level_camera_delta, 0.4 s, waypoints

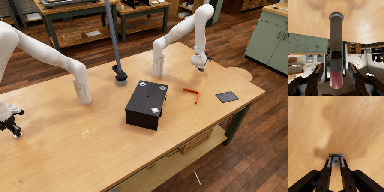R -750 905 675, 0 100 0, 90 0 -43, 19. L 536 777 1388, 45 37 81, -88 0 48, 60. Camera 932, 1 66 75, 100 -2 0

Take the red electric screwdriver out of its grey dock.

R500501500500500500481 L515513529500500500460
